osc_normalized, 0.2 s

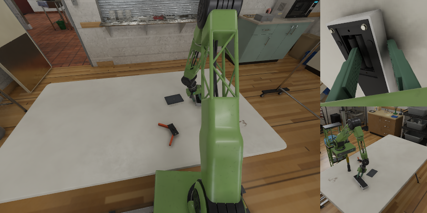R 760 -95 19, -2 -45 -89, 6 89 -45, 43. Base. Head 2 48. Camera 19 197 747, 67 2 -74, 3 -100 0

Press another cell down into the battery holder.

[0.000, -0.007, -0.011, 0.000, 0.000, 0.000, 0.18, 0.000, 0.000, 0.000, 0.000, 0.000]
